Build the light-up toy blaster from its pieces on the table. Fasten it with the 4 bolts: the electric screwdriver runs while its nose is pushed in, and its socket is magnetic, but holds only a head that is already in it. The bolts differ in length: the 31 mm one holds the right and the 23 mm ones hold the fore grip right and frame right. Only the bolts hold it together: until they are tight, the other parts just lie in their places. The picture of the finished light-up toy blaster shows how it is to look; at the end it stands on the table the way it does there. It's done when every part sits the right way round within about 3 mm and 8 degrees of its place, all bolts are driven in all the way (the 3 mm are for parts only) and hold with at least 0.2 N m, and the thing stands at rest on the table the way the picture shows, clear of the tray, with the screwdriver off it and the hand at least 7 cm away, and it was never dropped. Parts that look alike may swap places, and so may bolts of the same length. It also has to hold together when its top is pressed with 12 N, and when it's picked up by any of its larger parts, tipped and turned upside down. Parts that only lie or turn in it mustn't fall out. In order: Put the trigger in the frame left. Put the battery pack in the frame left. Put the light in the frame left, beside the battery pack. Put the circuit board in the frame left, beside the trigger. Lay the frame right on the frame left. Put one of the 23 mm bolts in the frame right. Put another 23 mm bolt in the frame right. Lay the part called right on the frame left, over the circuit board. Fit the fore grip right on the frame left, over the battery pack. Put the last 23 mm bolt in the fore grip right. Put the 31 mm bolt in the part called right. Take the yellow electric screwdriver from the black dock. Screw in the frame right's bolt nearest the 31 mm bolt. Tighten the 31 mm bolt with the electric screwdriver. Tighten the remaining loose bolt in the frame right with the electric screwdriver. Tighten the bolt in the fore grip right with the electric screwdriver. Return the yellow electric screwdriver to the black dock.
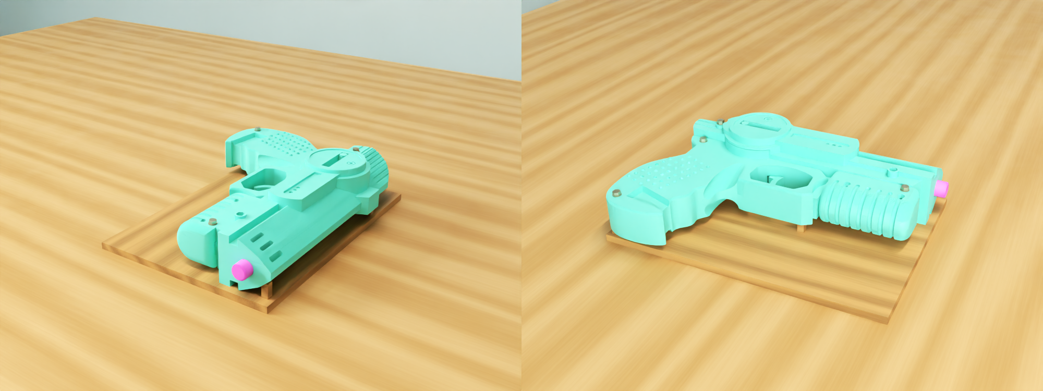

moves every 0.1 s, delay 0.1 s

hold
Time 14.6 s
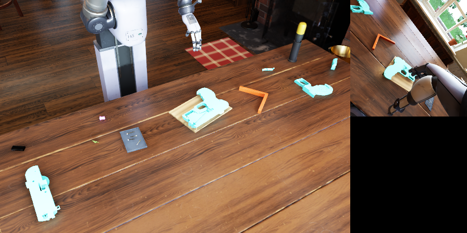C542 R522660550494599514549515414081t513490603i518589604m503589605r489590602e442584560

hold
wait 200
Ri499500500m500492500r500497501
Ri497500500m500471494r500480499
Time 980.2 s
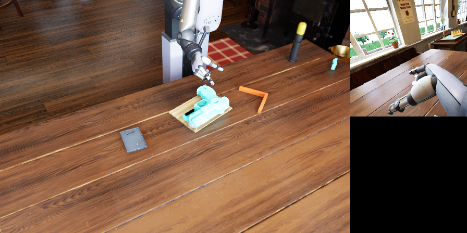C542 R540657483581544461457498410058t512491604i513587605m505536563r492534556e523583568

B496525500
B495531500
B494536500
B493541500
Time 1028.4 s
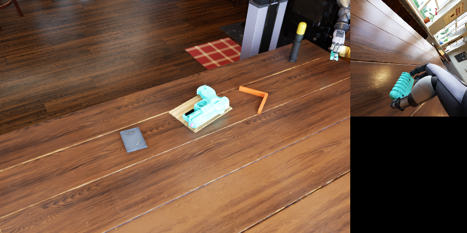C542 R699700589495600494461492408045t512499605i513575606m506538553r492536547e695612673

B509451500
B509447500
B509443501
B510439501
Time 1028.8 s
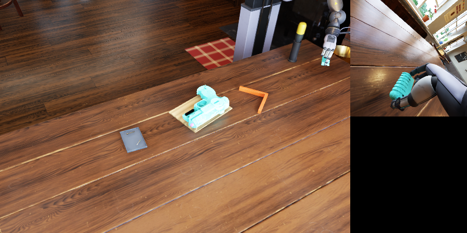C542 R683700576495600494461492408045t512499605i513575606m506538553r492536547e679612660

B511435500
B511433500
B511431500
B512429500
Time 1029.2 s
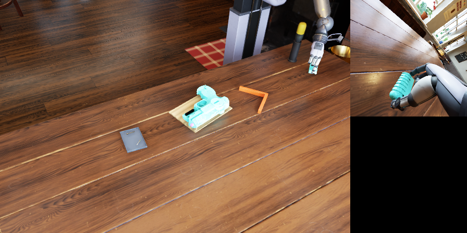C542 R661700558495600494461492408045t512499605i513575606m506538553r492536547e658612642

B512427500
Rt501509501 B512427500
B512427500
B513428500
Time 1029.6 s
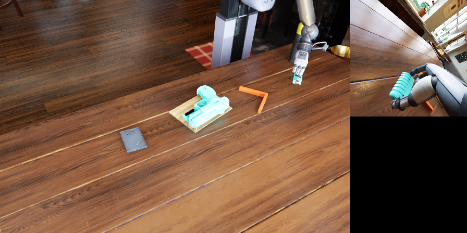C542 R637700538495600494461493408045t513499605i513575606m506538553r492536547e633612622

B512428501
B512430501
B511432500
Rt500509501 B511435500
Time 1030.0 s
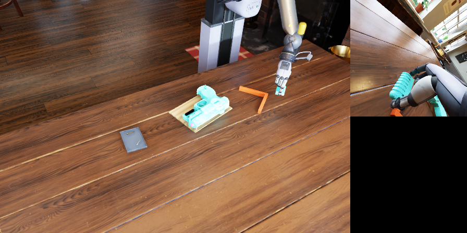C542 R613700518495600494461493408045t513499605i513575606m506538553r492536547e609612602

B510438500
B510442500
B509446500
B508450500
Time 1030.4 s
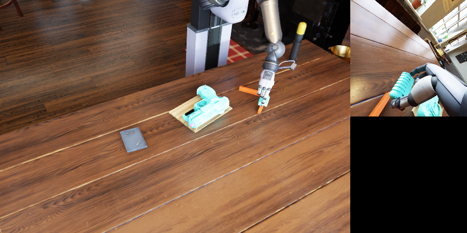C542 R592700500495600494461493408045t513499605i513575606m506538553r492536547e588612585

B507455500
B507460500
B506466500
B505471500
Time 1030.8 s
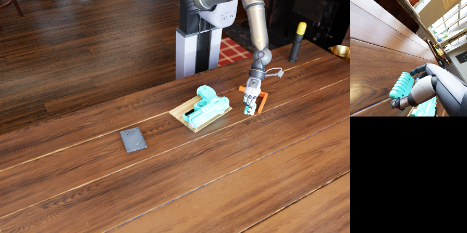C542 R576700488495600494461493408045t513499605i513575606m506538553r492536547e573612572

R501499502499500500500 B504477500
B503484500
B502490500
hold
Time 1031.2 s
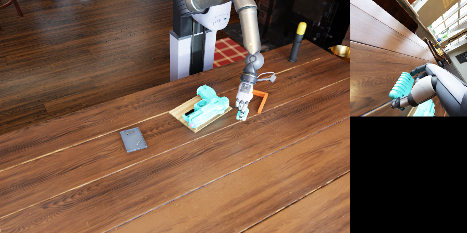C542 R568700481495600494461492408045t513499605i513575606m506538553r492536547e565612566

hold
hold
hold
Rt499509501
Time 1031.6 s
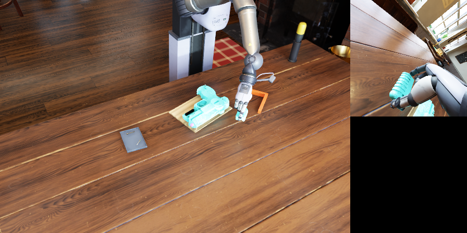C542 R568700480495600493461492408045t513499605i513575606m506538553r492536547e564612565

hold
hold
hold
Rt501509501
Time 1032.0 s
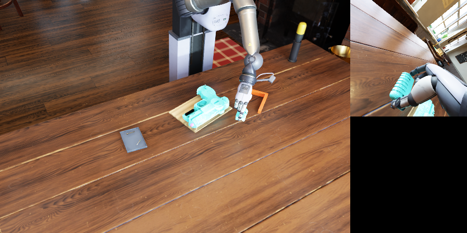C542 R568700480495600493461492408045t512499605i513575606m506538553r492536547e564612565

hold
hold
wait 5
R498499502500497500500
R496499502500493500500
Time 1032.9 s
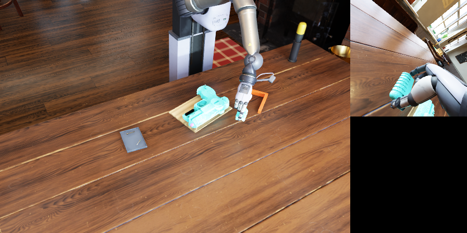C542 R568700480495600493461492408045t512499605i513575606m506538553r492536547e564612565

R492499503500488500500
R489499505500484500500
R486499506500481500500
R485499507499479500500
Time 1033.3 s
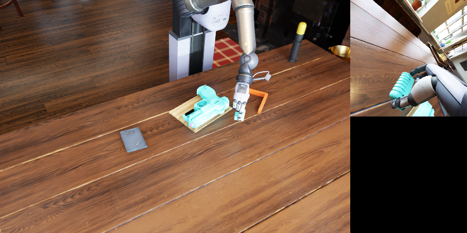C542 R566700481496600493473492404045t512499605i513575606m506538553r492536547e562610565

R484498506499478500500
R484498506500477501500
R484498506500477501500
R484499506500477500500
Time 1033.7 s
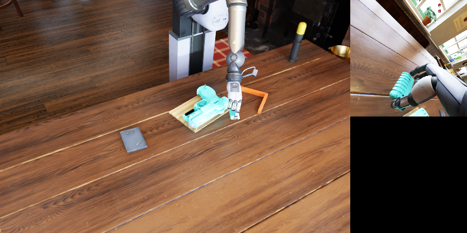C542 R560700483497600491499491400045t512499605i513575606m506538553r492536547e557605564

R484499506500477500500
R484499506500477500500e471491488
R485499506500477500500
R485500506500477500500
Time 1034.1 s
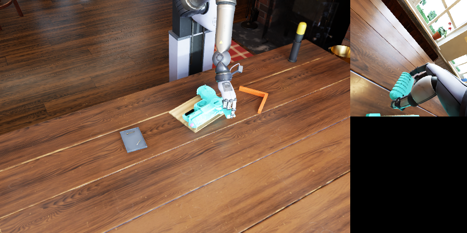C542 R555700485499600491528491404045t512499605i513575606m506538553r492536547e548601560

R485499506500478500500
R485499506500478500500
R485498505500477500500
R485498505499477500500
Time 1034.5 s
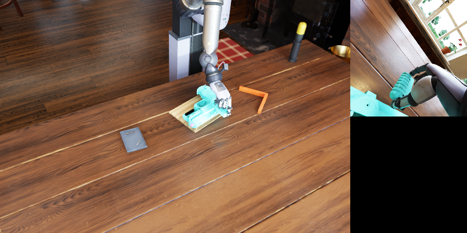C542 R550700487502600491553492416045t513499605i513575606m506538553r492536547e536599556

R484499505499477500500
R484499506500477500500
R484499506500477501500
R484499506500477501500
